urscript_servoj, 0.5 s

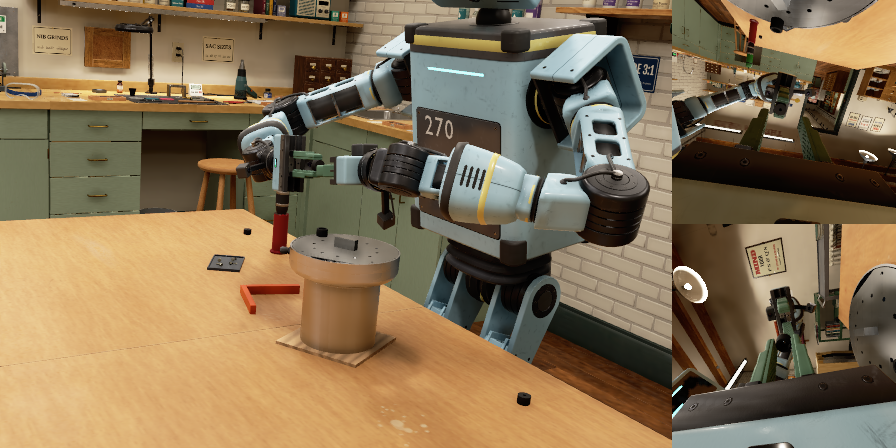R joints 67 46 -80 104 0 36 -29, 406 -22 327, -2 99 14, 5 14 -99, 21. L joints 62 51 -63 110 -46 40 -71, 410 59 332, -1 -98 -19, 100 -1 2, 43. Torso joints 509. Base. Camera 1149 1226 572, -53 -82 -24, -85 52 8
servoj([1.1611, 0.7996, -1.4040, 1.8147, 0.0045, 0.6286, -0.5065]) # right
rq_move(207) # right
servoj([1.0878, 0.8819, -1.1044, 1.9211, -0.7994, 0.6941, -1.2311]) # left
rq_move(156) # left
set_torso([0.509])
set_base([0.000, 0.000, 0.0000])

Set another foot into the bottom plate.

servoj([1.2554, 0.6732, -1.4142, 1.6014, -0.2244, 0.8920, -0.7264]) # right
rq_move(255) # right
servoj([1.1001, 1.1489, -1.1185, 1.9899, -0.9220, 0.8856, -1.3079]) # left
